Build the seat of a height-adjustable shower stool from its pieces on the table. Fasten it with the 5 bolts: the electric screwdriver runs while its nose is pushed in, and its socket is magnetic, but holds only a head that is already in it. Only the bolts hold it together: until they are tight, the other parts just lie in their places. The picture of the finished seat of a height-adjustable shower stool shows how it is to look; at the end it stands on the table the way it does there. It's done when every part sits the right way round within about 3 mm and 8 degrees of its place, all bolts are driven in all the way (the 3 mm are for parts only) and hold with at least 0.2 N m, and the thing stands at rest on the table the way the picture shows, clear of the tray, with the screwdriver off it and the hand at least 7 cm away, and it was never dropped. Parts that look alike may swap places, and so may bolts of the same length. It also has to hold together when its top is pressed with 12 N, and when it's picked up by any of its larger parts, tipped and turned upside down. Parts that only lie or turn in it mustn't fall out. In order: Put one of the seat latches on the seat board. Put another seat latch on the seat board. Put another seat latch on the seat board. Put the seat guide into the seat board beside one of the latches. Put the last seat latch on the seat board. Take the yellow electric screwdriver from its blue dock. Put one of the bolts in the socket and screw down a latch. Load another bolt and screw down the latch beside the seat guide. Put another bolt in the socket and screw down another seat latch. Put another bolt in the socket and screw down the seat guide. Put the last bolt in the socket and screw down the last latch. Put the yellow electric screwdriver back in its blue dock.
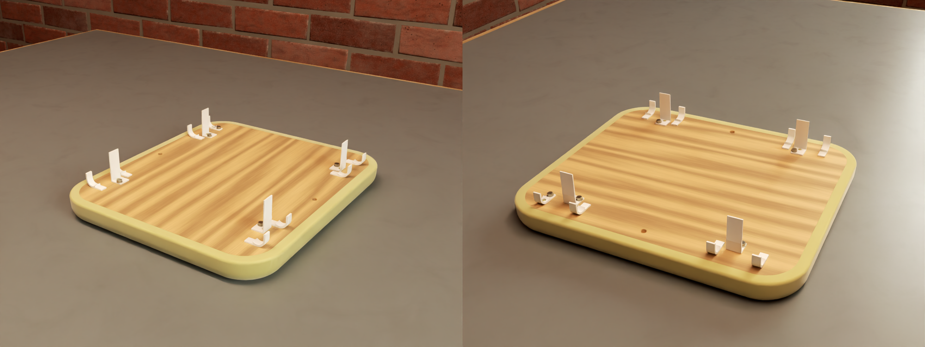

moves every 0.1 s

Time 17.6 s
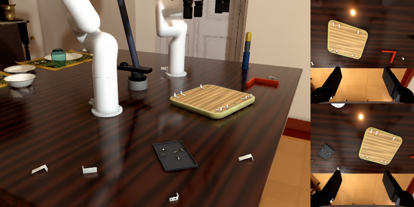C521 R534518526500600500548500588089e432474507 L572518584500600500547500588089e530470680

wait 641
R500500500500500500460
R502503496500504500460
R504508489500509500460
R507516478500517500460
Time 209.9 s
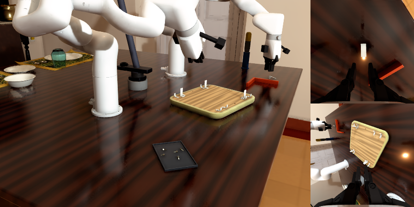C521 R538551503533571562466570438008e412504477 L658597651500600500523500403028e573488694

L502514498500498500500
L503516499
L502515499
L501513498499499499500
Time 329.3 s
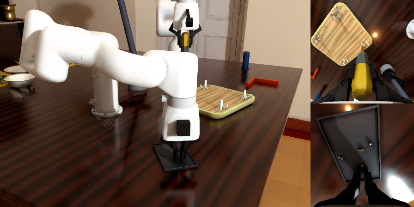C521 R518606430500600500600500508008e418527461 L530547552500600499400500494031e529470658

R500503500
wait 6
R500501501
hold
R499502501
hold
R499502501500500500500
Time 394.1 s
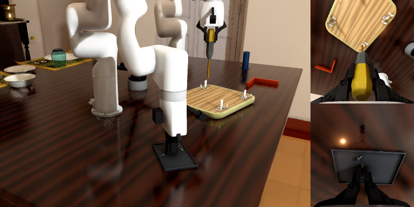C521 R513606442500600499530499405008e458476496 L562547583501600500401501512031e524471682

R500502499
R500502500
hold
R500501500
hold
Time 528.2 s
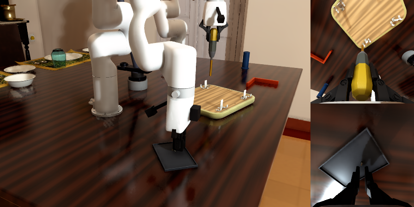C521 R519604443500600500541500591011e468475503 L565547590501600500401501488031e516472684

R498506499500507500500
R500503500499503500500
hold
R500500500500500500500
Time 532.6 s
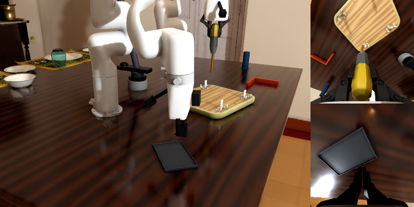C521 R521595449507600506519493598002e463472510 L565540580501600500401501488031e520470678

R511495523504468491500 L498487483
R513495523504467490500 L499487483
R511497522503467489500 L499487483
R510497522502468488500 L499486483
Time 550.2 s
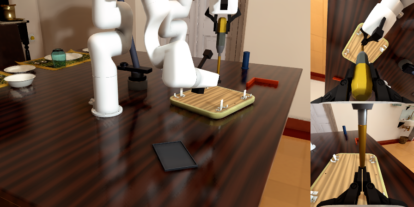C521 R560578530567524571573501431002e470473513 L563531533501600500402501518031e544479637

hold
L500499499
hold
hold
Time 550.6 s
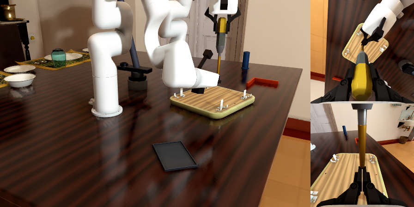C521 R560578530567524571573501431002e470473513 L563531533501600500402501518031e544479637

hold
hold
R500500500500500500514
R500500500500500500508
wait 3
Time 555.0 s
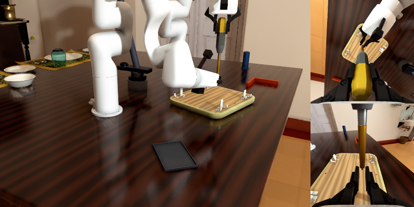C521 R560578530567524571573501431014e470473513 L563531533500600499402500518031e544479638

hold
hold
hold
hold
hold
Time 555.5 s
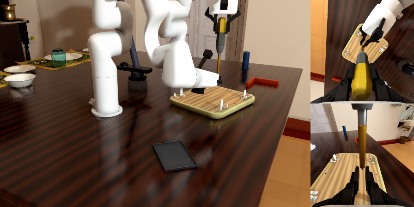C521 R560578530567524571573501431014e470473513 L563531533500600499402500518031e544479638

hold
hold
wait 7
R499500499 L500498500
R496500496 L501497501
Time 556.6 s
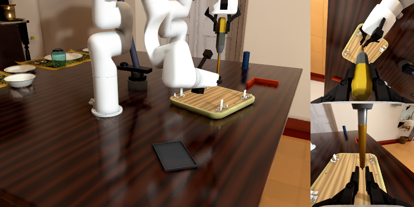C521 R560578530567524571573501431014e470473513 L563531533500600499402500518031e544479638

R491498490 L503494503
R485495484 L507492506
R478492476 L509494506500502500500
R474489470 L508502503501505500500
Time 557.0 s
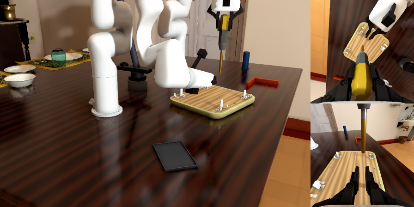C521 R553576522567524570572500431014e466472513 L565529535500600499402501520031e544478639

R474484465 L505512495501511500500
R475481464 L501521484500517500500
R477480462 L498528476500520500500
R477478459 L494532471500522500500
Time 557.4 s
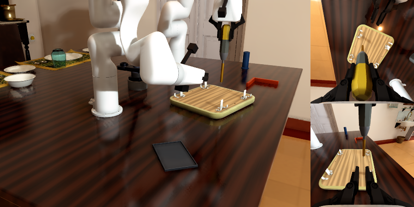C521 R542568507567524570572501431014e459471516 L566539528500600500410500544031e547482634

R479479461 L494530474500519500500
R481481461 L495525481500514500500
R483484467 L498520488499509500500
R488488477 L499512495499504500500
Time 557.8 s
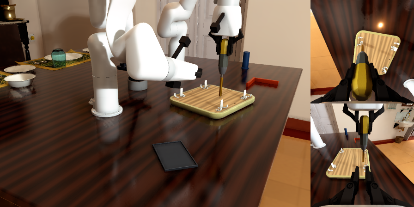C521 R535560492567524570572501431014e457470514 L564549521500600500420500559031e550488626

R493493487 L500505499
R497497494
hold
L500498500
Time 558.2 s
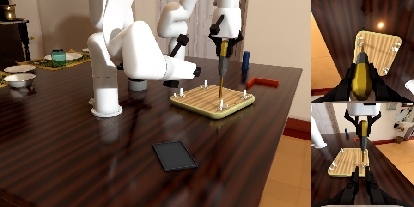C521 R533559489567524570572501431014e457471513 L564550521500600499420501560031e550488627

hold
hold
hold
hold
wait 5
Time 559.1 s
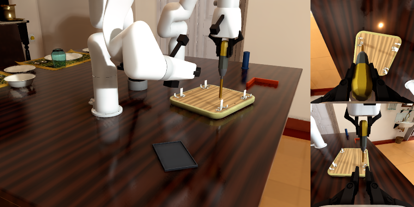C521 R533559489567524571573501431014e457471513 L564550521500600499420501560031e550488627

hold
hold
hold
hold
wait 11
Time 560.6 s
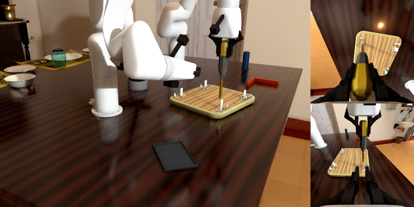C521 R533559489567524571573501431014e457471513 L564550521500600499420501560031e550488627

hold
hold
hold
hold
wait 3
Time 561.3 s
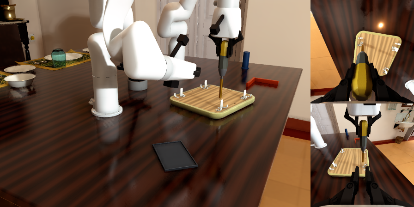C521 R533559489567524571573501431014e457471513 L564550521500600499420501560031e550488627

hold
hold
hold
hold
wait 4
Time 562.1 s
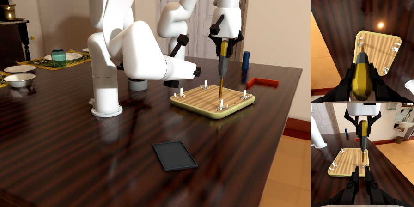C521 R533559489567524571573501431014e457471513 L564550521500600499420501560031e550488627

hold
hold
hold
hold
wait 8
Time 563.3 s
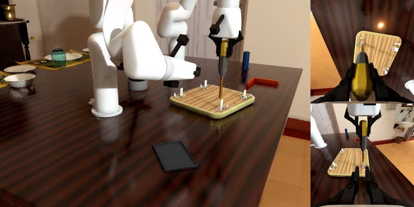C521 R533559489567524571573501431014e457471513 L564550521500600499420501560031e550488627

hold
hold
hold
hold
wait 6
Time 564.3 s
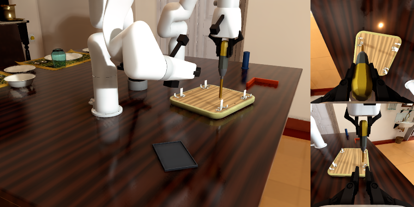C521 R533559489567524571573501431014e457471513 L564550521500600499420501560031e550488627

hold
hold
hold
hold
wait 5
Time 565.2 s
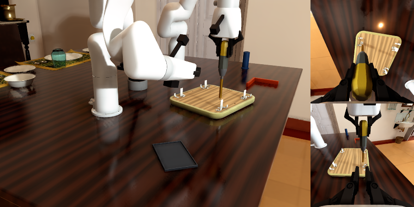C521 R533559489567524571573501431014e457471513 L564550521500600499420501560031e550488627

hold
hold
hold
hold
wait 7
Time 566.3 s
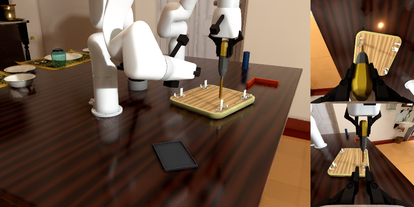C521 R533559489567524571573501431014e457471513 L564550521500600499420501560031e550488627

hold
hold
hold
hold
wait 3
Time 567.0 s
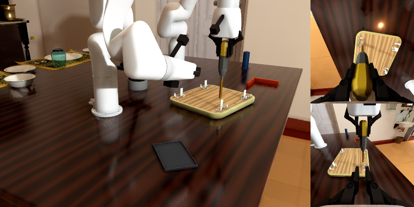C521 R533559489567524571573501431014e457471513 L564550521500600499420501560031e550488627

hold
hold
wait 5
L500503500
L500508499
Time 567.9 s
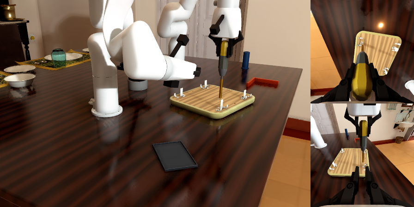C521 R533559489567524571573501431014e457471513 L564551521500600499420501560031e550487627

L501513499
L501514500
L501512501
L500508500
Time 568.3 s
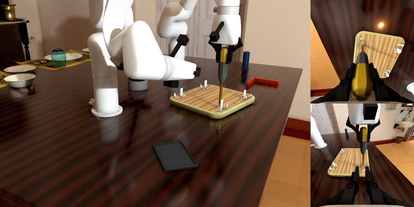C521 R533559489567524571573501431014e457471513 L565557521500600500420500560031e551488626

hold
L500500500
hold
hold
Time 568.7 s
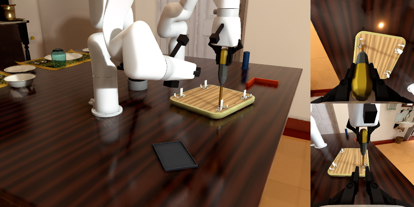C521 R533559489567524571573501431014e457471513 L565558521500600499420501560031e551488626

hold
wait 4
L500499500500502500500
L500500500500508500500
L500500500500515500500
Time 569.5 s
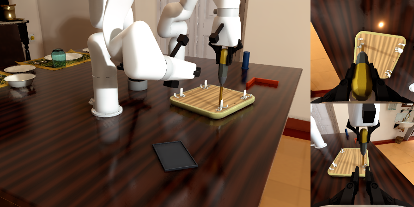C521 R533559489567524571573501431014e457471513 L565558520500600499423501563031e551488626

L500500500500519500500
L500500499500520500500
L500500500500520500500
L500500500500517500500
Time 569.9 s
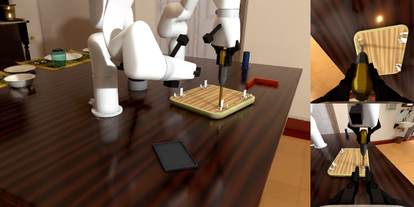C521 R533559489567524571573501431014e457471513 L565558520500600499444501583031e552488627

L500498500500503500500
L500499500500489500500
L500500500500482500500
L500500500500480500500
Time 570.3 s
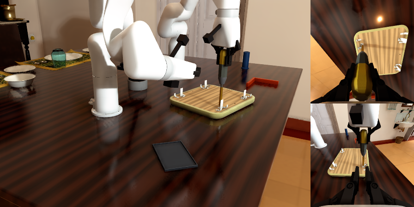C521 R533559489567524571573501431014e457471513 L565558520500600499437501578031e552488626

L500499500500480500500
L500498501500480500500
L500499500500480500500
L500500500500480500500
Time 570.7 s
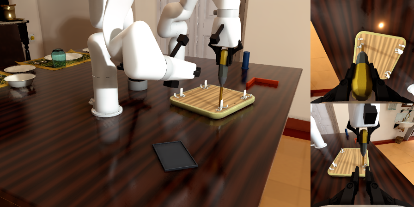C521 R533559489567524571573501431014e457471513 L565558520500600499417501556031e551488626

L499500499500480500500
L500499500500480500500
L501499500500481500500
L501500501500483500500
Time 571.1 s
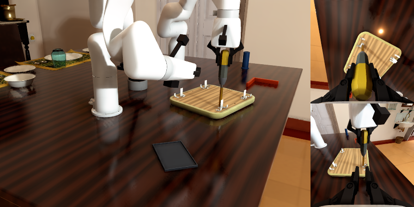C521 R533559489567524571573501431014e457471513 L565559520500600500404500529031e550488626

L498500500500497500500
L500500499500511499500
L501500500500519500500
L501500501500520500500
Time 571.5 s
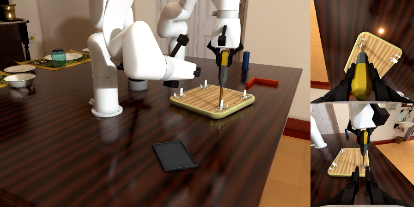C521 R533559489567524571573501431014e457471513 L565559520501600500407501538031e550488626

L500501501500520500500
L498501500500520500500
L500500500500520500500
L501500500500517500500
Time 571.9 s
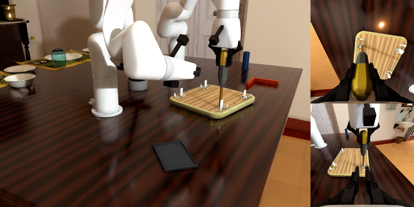C521 R533559489567524571573501431014e457471513 L565559520501600499423501563031e551488626

L501500500500503500500
L500500500500490500500
L500500500500489500500
hold
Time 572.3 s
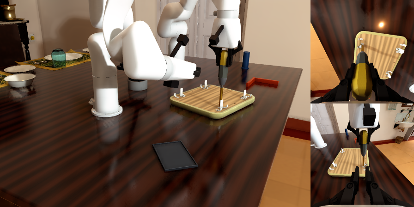C521 R533559489567524571573501431014e457471513 L565559520501600499420501560031e551488626

hold
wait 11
L499500500
L499500500500507500500
L499499500500515500500
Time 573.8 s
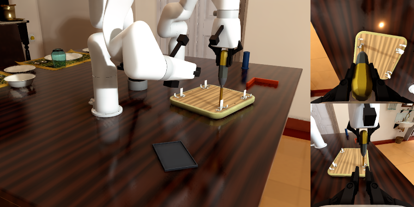C521 R533559489567524571573501431014e457471513 L565559520501600499422501562031e551488626

L500499500500519500500
L500499500500518500500
L500499500500506500500
L501499500500491500500
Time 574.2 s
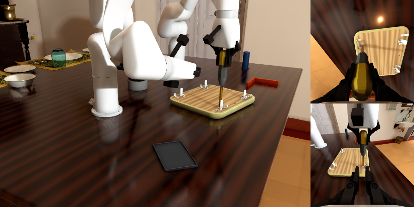C521 R533559489567524571573501431014e457471513 L565559520501600499437501577031e552488627

L500499500500482500500
L500499500500481500500
L500499500500480500500
L500499499500480500500
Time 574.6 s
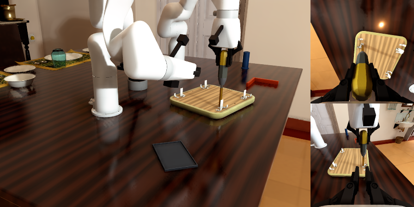C521 R533559489567524571573501431014e457471513 L565559520501600499418501558031e551488626

L500499500500480500500
L500499501500482500500
L501499501500493500500
L499500499500509500500
